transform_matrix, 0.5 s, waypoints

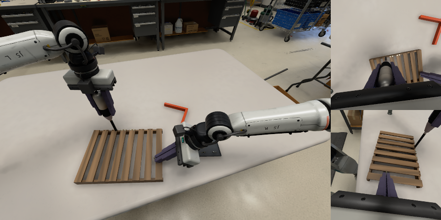R 346 30 47, -3 63 -78, 100 6 1, 2. L 475 231 160, -2 0 -100, 0 -100 0, 36. Base. Head 1 48. Camera 147 1 537, 67 2 -74, 2 -100 0
right matrix: -0.047 0.998 -0.030 0.346 0.777 0.056 0.628 0.030 0.628 0.006 -0.778 0.047; gripper: 0.002
left matrix: 1.000 -0.002 -0.021 0.475 -0.003 -1.000 -0.001 0.231 -0.021 0.001 -1.000 0.160; gripper: 0.036
base: 0.000 0.000 0.000
head: 0.023 0.838

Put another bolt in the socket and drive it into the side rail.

right matrix: -0.041 0.999 -0.032 0.347 0.786 0.052 0.616 0.029 0.616 0.000 -0.787 0.037; gripper: 0.000
left matrix: 1.000 -0.002 -0.030 0.475 -0.004 -0.997 -0.075 0.240 -0.029 0.075 -0.997 0.163; gripper: 0.026
